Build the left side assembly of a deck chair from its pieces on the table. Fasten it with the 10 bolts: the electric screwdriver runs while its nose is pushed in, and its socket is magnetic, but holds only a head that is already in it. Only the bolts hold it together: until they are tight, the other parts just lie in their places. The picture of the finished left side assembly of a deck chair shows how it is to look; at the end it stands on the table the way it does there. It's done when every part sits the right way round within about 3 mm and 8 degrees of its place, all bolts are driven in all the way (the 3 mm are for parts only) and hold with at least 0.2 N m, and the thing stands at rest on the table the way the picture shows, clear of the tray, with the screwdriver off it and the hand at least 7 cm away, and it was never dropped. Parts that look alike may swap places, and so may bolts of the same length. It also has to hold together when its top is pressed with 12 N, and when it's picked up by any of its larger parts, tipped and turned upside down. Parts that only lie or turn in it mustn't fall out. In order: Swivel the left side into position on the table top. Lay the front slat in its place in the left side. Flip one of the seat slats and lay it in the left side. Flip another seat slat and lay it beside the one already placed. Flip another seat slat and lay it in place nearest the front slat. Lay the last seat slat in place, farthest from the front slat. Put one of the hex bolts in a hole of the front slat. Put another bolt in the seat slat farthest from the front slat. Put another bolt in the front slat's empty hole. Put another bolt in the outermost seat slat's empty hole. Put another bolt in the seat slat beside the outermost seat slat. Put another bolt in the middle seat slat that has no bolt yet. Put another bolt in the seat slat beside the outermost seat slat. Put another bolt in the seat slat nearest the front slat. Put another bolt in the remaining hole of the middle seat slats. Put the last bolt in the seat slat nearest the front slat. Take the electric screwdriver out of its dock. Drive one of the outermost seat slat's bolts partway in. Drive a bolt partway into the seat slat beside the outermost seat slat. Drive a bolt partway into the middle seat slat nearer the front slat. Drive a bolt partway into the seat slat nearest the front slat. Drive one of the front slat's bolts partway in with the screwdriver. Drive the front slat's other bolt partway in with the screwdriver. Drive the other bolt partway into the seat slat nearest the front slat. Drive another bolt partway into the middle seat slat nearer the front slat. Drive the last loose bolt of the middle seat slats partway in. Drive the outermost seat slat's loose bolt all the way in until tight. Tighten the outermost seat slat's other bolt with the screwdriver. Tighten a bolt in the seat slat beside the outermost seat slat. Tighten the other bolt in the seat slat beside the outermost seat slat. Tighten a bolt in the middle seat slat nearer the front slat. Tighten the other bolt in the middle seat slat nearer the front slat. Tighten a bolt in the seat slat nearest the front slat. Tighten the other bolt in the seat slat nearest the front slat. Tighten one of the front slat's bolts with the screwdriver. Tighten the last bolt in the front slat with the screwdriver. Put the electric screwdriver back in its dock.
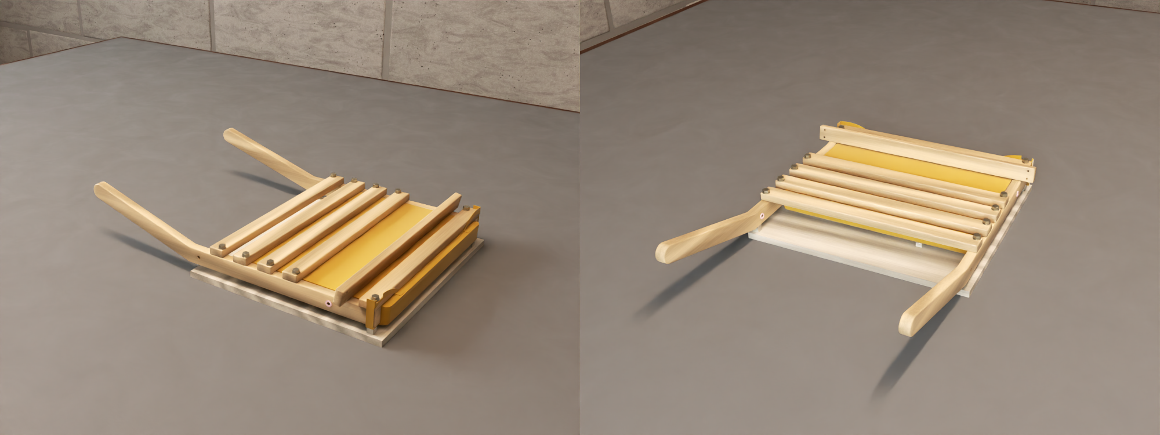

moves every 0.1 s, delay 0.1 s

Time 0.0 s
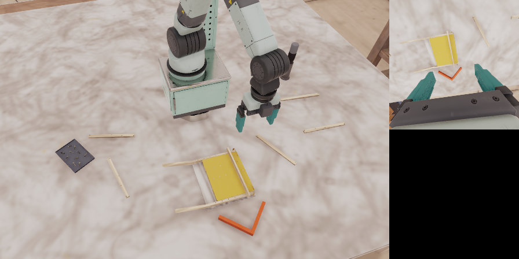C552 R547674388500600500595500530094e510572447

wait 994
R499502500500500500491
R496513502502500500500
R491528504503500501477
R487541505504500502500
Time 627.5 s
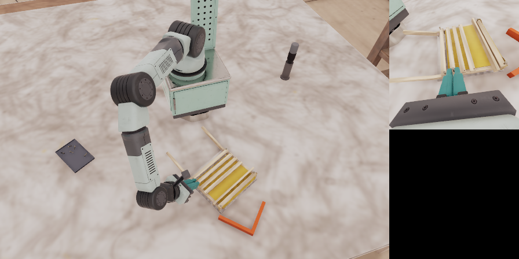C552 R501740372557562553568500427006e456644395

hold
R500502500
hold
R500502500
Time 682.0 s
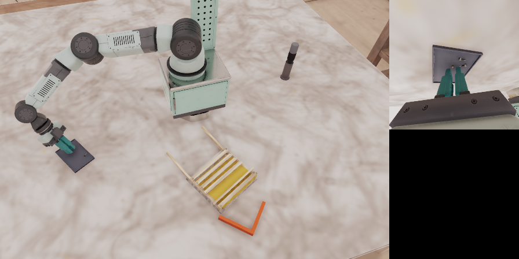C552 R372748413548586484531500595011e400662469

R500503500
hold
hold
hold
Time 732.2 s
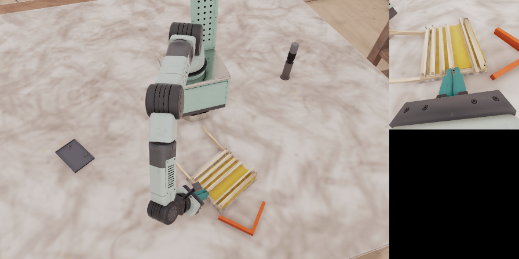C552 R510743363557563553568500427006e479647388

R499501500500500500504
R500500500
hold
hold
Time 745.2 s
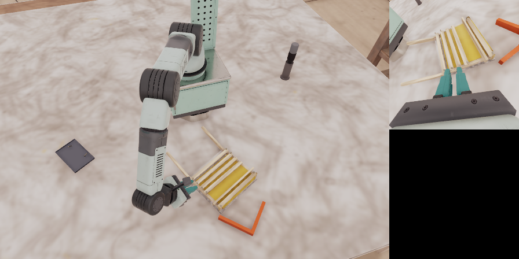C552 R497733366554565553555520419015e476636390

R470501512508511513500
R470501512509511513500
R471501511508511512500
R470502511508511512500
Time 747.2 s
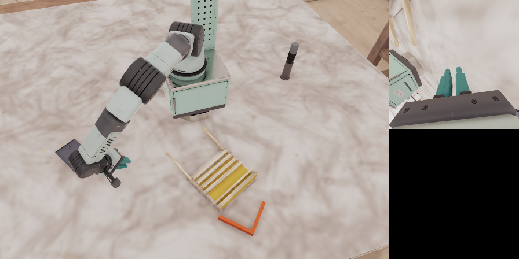C552 R433736392534580550437559449014e464634394

R473502512505513512500
R474502511505513512500
R474502511504513512500
R474502512504513512500
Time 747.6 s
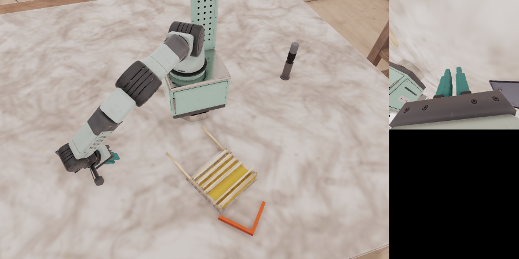C552 R421737397529582550418549468014e461637394

R473502511504513512500
R472502511503514512500
R473501511503514512500
R473501511504513512500
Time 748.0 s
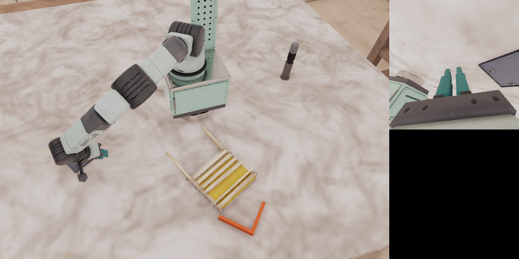C552 R407738403524584549405532492014e456641395

R472502511503514512500
R474503511503514511500
R474503511503513511500
R474503511502514512500
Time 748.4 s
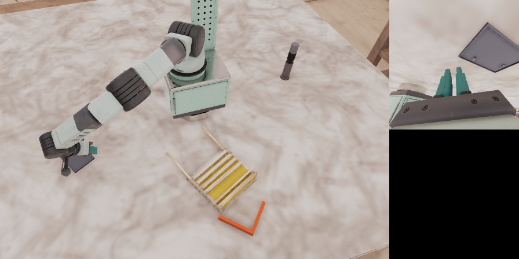C552 R395739408519585548402514514014e450646397

R476505509502513511500
R483514506501509507500
R493519502500504504500
R497512501
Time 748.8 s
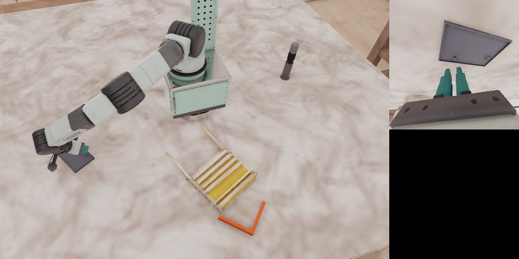C552 R387743411516587547405501530014e446652399

hold
hold
hold
hold
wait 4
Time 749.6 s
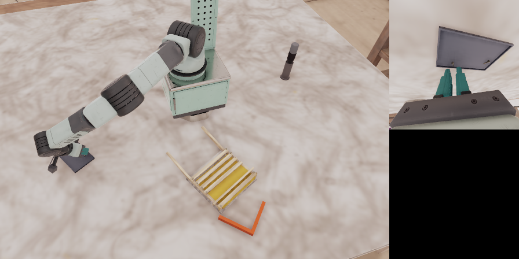C552 R386745411515587547405500530014e446652399

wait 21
R500502500
R500506500
R501509501500501500500
R501508501
R500506500
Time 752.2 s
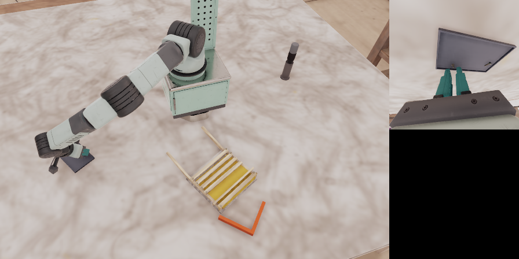C552 R387748411516587547405500531014e445654399

R499504499
R499503499
hold
hold
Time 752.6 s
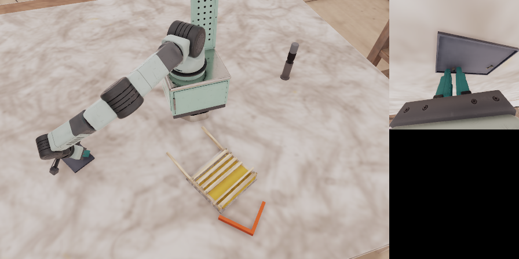C552 R386749411515587547405500531014e445655399

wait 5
R500500500500500500495
hold
hold
R500500500500500500497
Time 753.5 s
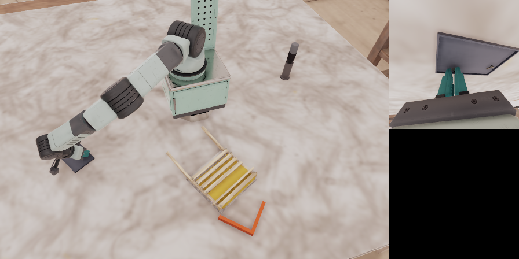C552 R386749411515587547405500531008e445655399

hold
hold
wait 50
R501495500
R501483499
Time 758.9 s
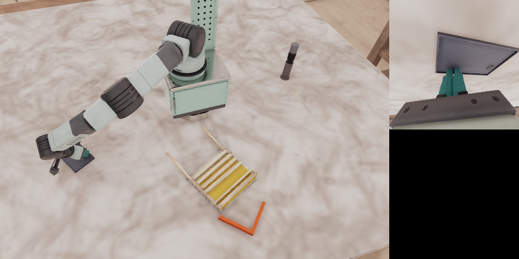C552 R386748411515587547405500531006e445655399

R504477497499496498500
R512479494497490496500
R518486492495486495500
R519492490494485495500
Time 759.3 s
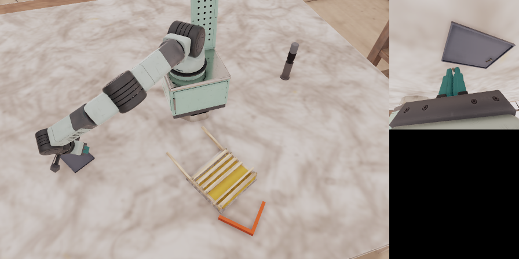C552 R390741409514588546402505521006e449648398

R519496490494484495500
R520496489495483495500
R520496489495484495500e517484496
R520497489495483495500
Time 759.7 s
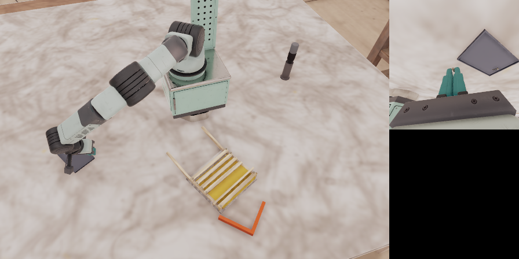C552 R400738404510591540401514493006e458636395

R519497491495483495500
R520497491495484495500
R520497491495484496500
R520496491496483496500
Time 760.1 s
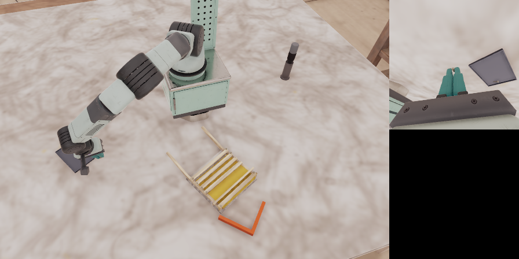C552 R409737400506593535408519466006e464628395

R520496492496483496500
R521496491496483497500
R521496491496483497500
R519497492496483497500
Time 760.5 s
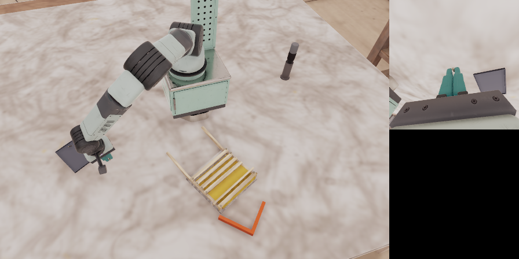C552 R417735397503595531419521445006e469622396

R519497492496483497500
R519497493497483497500
R519497494497482498500
R519497494497482498500
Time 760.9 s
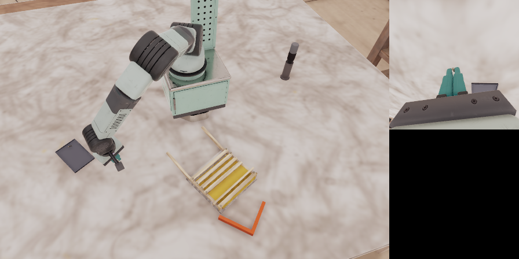C552 R425734393499596526438520424006e474616398

R518498494497484498500
R517498495497484498500
R517498495498484499500
R518498495498484499500
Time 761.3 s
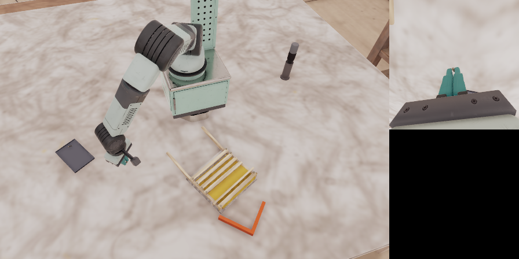C552 R433733391496598521460518410006e477610401

R518498495498483499500
R519498495498482499500
R519498495498482499500
R519498496498482500500
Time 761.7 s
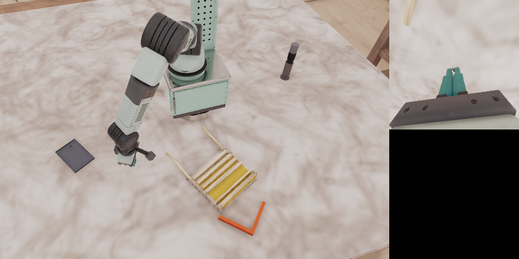C552 R442732389492598516486515402006e481605403

R518498497498482500500
R519499497498482500500
R518499496499482501500
R518499497499482501500
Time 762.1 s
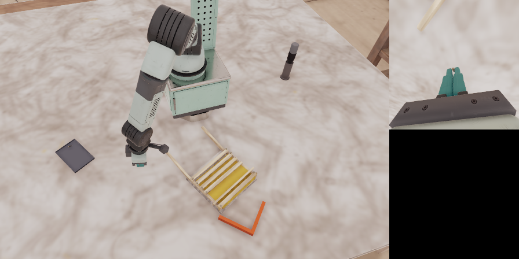C552 R451732387487599510517512402006e487601405

R518499498499482501500
R519498498499482501500
R518498499500483501500
R517499498500485501500
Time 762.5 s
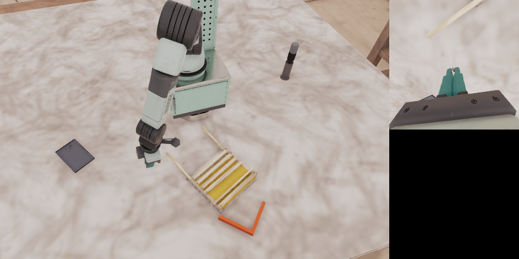C552 R458731386484599505540511409006e491599407

R516499498500485502500
R517499499500483502500
R518499499500482502500
R518499499500482503500
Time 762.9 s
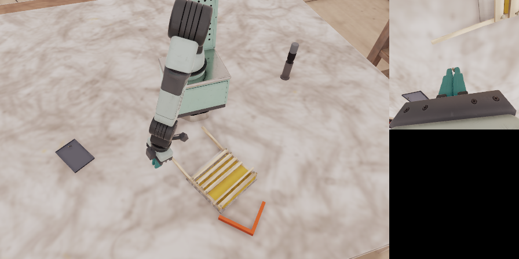C552 R466730386480598501561513422006e497598408

R518499500501482503500
R519498500501482503500
R514498500500486502500
R507499500500493501500
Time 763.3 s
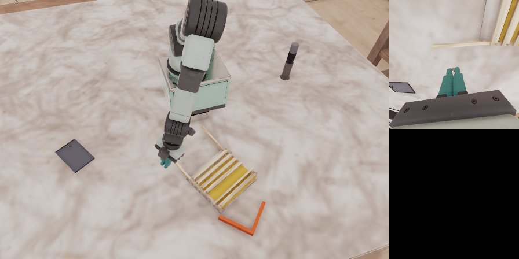C552 R474730386476597496579517441006e506597410

hold
hold
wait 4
R501500500
R506500501501494502500
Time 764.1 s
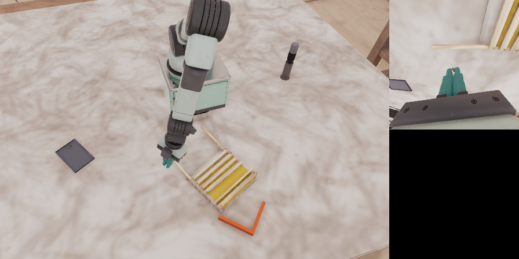C552 R474730386476597495581517444006e508597411

R512500502501486503500
R516499502501483504500
R518499502501482504500
R518499502502483504500
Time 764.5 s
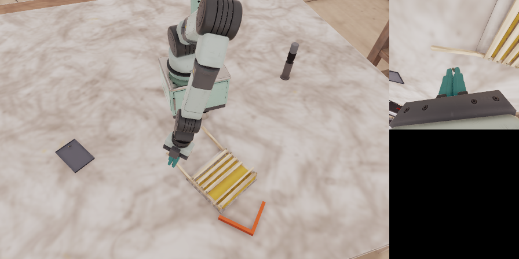C552 R480729386473596491590522462006e515597413

R516499502502483505500
R516499502502483505500
R515499502502485504500
R515500503502485505500
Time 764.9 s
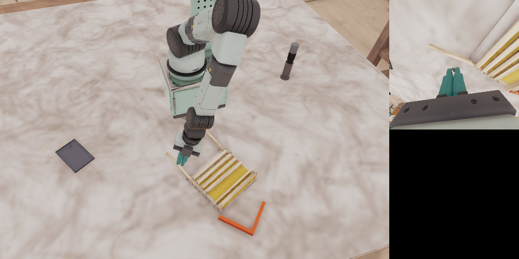C552 R487729387469594486595529487006e526598417

R516500503502484505500
R516500503502483505500
R517500503502483506500
R516500503503483507500
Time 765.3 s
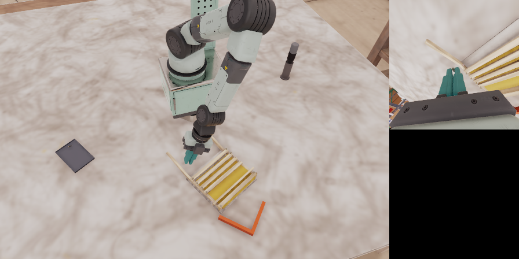C552 R495729389466592480592537515006e540601424

R516500503503483507500
R515500503503484506500
R516500504503484506500
R516500504504484507500
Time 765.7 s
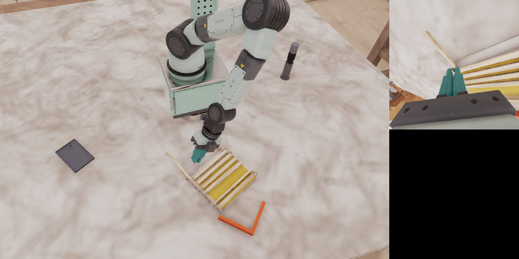C552 R501729390463590476582544536006e548603430

R516500504504484508500
R516500504504484508500
R516500504504484507500
R515500504503485507500
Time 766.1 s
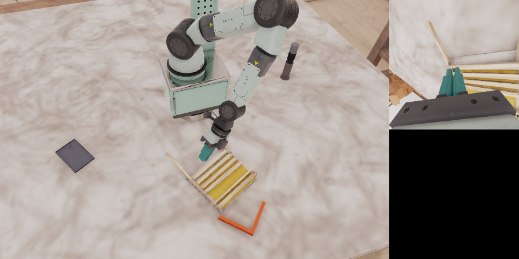C552 R509729392459587472565550557006e558607439

R513501504503486507500
R513501505504486508500
R514501505505486508500
R515501505505485508500
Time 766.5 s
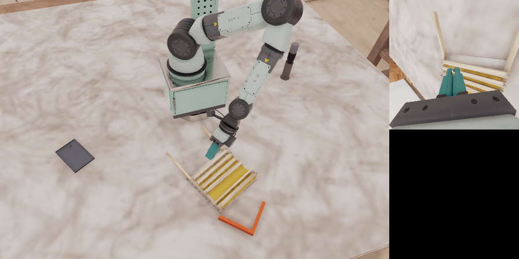C552 R515729394456583467545552573006e565611448

R515501506504485509500
R515500506504485509500
R515500506505485509500
R515501506506486509500
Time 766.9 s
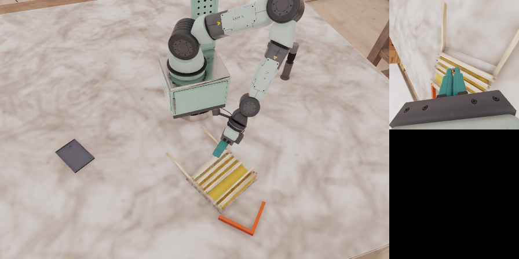C552 R522729397453579462516550585006e571615459

R515501505505486510500
R516501506505486510500
R516501507506486510500
R515502507506486510500
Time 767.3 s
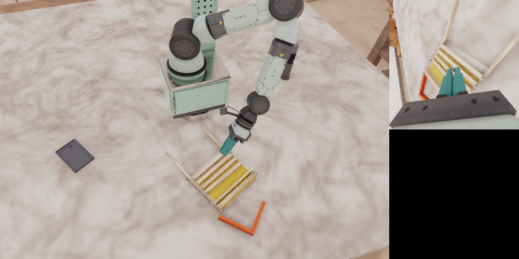C552 R528730399450576458493544589006e573616464

R513502506506487510500
R514502506506487510500
R514502506506487511500
R515502507506487511500
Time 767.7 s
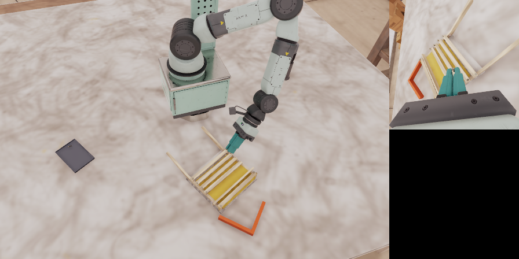C552 R535730402447572454468533589006e574618469

R515502507506487511500
R515502506506487511500
R514502506507488511500
R514502507507488512500
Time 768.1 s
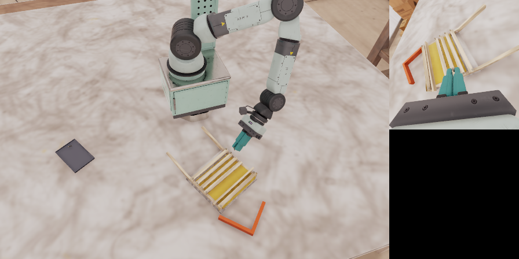C552 R542731405444566450444515582006e575620472

R514503507506488512500
R511510505505491508500
R506519503503495505500
R502516501
